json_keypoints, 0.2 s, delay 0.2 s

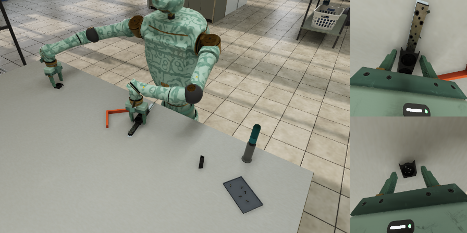R 474 -634 37, 0 0 -100, -95 -32 0, 64. L 454 35 25, -1 0 -100, 26 -97 0, 62. Base. Camera 1176 735 866, -65 -42 -63, -56 83 3
{"right": {"points": [474.3, -634.1, 157.2, 513.8, -620.3, 37.2, 434.7, -647.3, 37.2]}, "left": {"points": [454.2, 34.8, 144.7, 464.2, -4.4, 24.5, 442.8, 74.7, 24.9]}, "base": [0.0, 0.0, 0.000]}

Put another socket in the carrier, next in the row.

{"right": {"points": [475.2, -633.4, 134.2, 514.6, -619.7, 14.2, 435.5, -646.7, 14.2]}, "left": {"points": [454.7, 34.6, 145.2, 464.7, -4.6, 25.0, 443.3, 74.5, 25.4]}}
